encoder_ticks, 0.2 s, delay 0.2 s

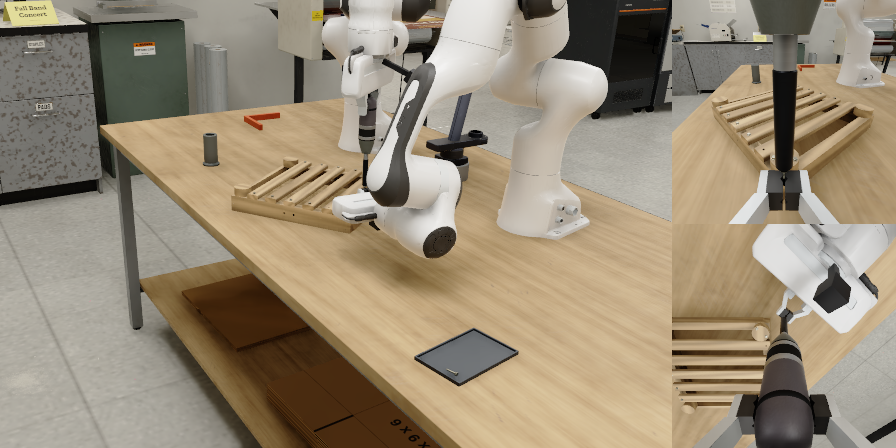R joints 45 38 19 68 -11 74 -62, 459 262 304, 0 1 -100, 82 57 1, 35. L joints -23 33 7 133 67 92 15, 460 272 120, -9 -100 0, -100 9 0, 2. Camera 1286 1488 658, -49 -79 -38, -86 52 3
2559,2486,2259,2827,1918,2892,1338,35,1781,2420,2122,3563,2808,3098,2215,2

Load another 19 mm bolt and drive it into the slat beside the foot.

2557,2487,2259,2836,1917,2882,1339,0,1781,2419,2122,3563,2808,3098,2215,0
